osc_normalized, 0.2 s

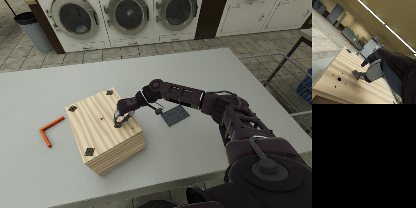R 472 -41 225, 1 54 -84, 1 84 54, 10, tips 13 23 105, 14 56 105, 6 37 55, -9 35 48, -19 34 45. Base. Head -26 51. Camera 119 -36 737, 56 -27 -78, -44 -90 0

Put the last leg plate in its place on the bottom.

[-0.001, -0.056, 0.033, 0.000, 0.000, 0.000, 0.56, -0.006, -0.006, -0.004, -0.008, 0.009, -0.001, 0.000, -0.002, 0.009, 0.000, -0.003, 0.021, -0.001, 0.005, 0.010, 0.000, 0.000, 0.000, 0.000, 0.000]
